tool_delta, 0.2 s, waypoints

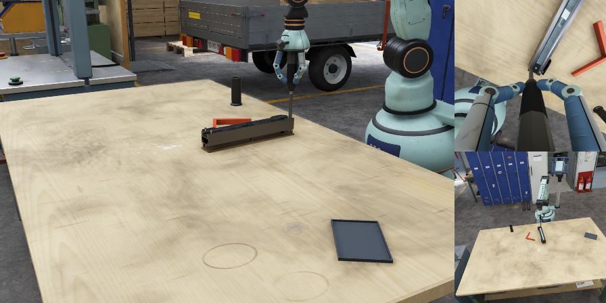R 197 307 1490, 0 100 1, -46 -1 89, 23, tips 0 -17 145, 20 9 146, -17 10 145. Base. Camera 489, 0 34 94, 100 1 0

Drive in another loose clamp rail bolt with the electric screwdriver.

R499500499500500500485t500527483i464482474m532480475
